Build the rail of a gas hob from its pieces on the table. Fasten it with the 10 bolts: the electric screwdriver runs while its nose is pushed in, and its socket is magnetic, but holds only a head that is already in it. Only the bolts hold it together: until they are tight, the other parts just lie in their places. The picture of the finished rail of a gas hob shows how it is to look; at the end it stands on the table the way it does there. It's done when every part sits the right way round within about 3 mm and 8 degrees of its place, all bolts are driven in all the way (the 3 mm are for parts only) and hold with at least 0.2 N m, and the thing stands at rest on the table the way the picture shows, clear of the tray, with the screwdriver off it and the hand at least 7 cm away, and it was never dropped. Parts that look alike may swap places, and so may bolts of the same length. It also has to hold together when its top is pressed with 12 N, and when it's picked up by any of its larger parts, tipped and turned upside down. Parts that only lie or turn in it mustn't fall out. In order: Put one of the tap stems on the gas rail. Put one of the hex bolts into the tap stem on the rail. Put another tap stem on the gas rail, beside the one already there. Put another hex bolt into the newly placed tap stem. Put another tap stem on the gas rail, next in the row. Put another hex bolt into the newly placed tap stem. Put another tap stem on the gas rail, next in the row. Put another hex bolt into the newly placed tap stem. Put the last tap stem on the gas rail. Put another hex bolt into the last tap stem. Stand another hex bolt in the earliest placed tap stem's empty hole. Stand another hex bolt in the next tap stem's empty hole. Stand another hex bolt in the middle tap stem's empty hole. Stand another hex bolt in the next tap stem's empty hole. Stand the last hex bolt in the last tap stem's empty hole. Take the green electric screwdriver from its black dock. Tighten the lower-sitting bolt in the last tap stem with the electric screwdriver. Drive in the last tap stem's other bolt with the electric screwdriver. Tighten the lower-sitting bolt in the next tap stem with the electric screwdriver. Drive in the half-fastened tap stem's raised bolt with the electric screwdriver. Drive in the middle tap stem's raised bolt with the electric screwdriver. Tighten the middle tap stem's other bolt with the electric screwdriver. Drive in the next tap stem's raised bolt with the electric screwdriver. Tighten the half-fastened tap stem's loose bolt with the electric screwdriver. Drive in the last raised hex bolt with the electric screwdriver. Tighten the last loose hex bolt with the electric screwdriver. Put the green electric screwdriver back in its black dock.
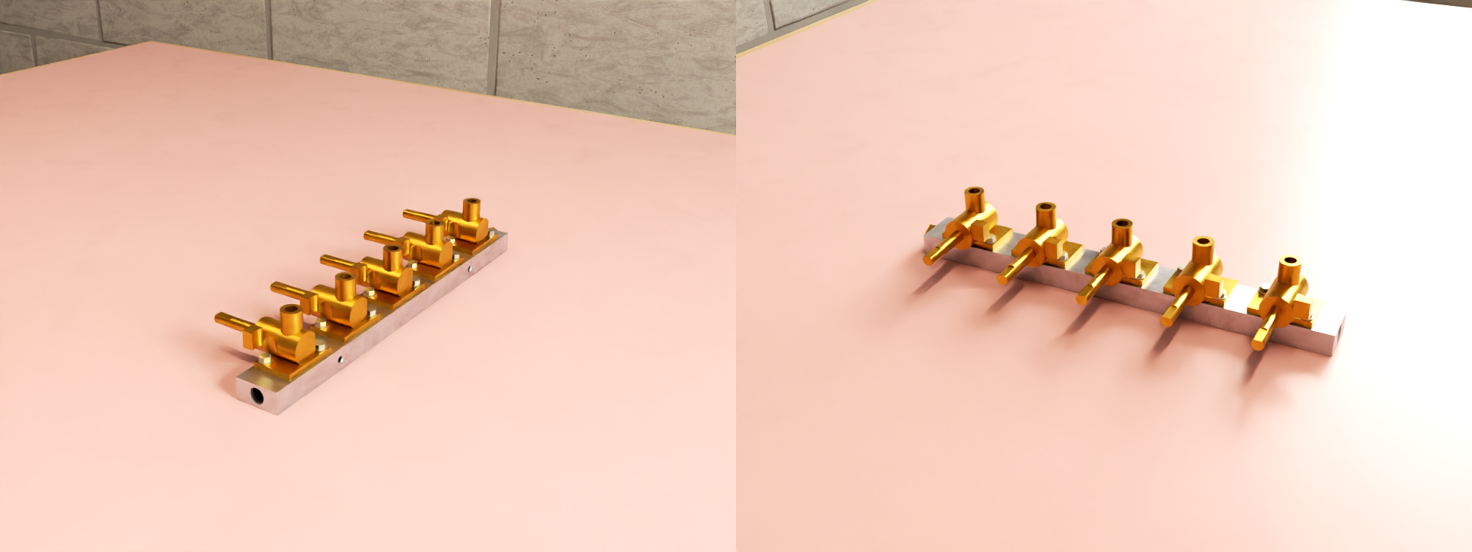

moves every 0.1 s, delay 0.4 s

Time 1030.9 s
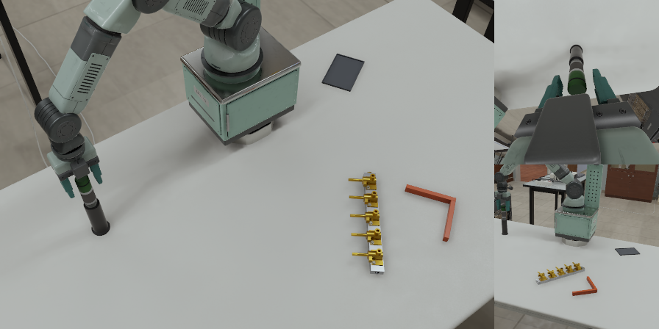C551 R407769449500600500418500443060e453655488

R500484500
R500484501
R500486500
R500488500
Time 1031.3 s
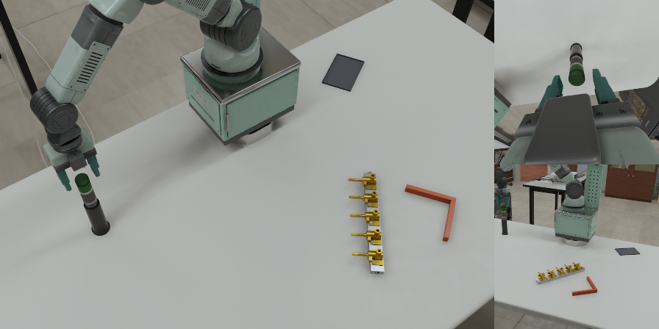C551 R407762449500600500418500443060e455652491

R500492500
hold
hold
hold
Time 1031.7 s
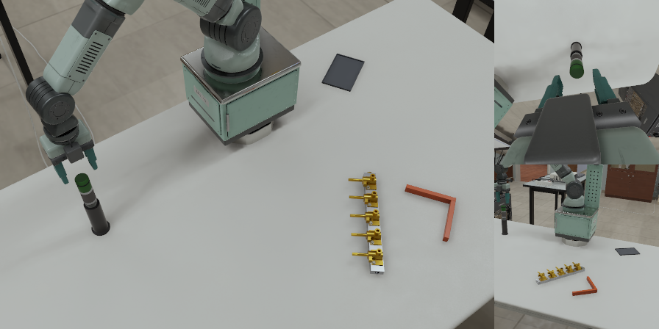C551 R407755449500600500418500443060e457650493

hold
hold
hold
hold
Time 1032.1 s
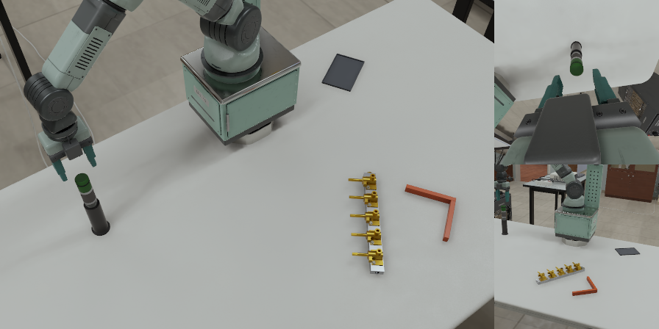C551 R407753449500600500418500443060e458649494

hold
hold
hold
hold
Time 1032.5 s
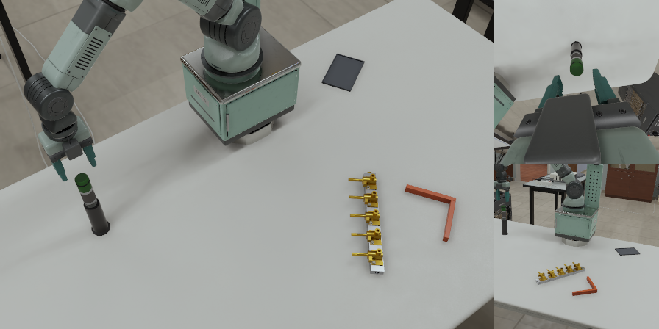C551 R407753449500600500418500443060e458649494

hold
hold
hold
hold
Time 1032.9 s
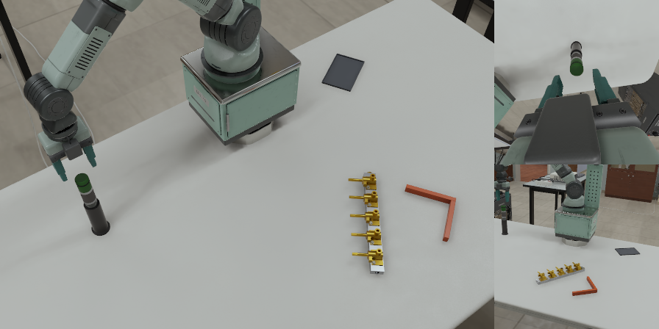C551 R407753449500600500418500443060e458649494

done
